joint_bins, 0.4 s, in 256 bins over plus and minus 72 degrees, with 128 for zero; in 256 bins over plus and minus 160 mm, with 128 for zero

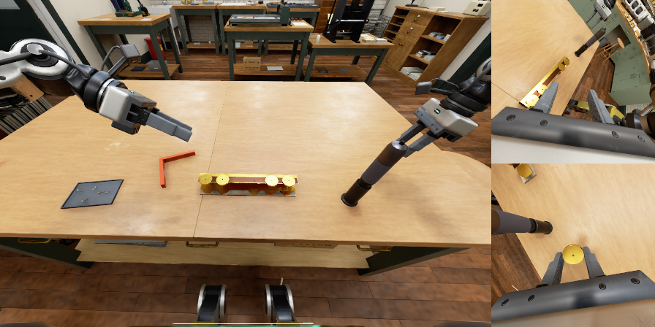R joints 108 68 -115 72 -64 84 -74, 461 -443 156, 0 29 -96, 96 -27 -8, 38. L joints 107 67 -105 114 -36 53 -30, 393 124 262, -1 -83 -56, -85 -29 45, 56. Torso joints 358. Base. Head 0 48. Camera 119 0 469, 67 0 -74, 0 -100 0

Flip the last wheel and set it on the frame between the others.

127 126 137 137 147 128 126 1 107 120 141 129 170 105 124 129 132 128 128 128 128 128
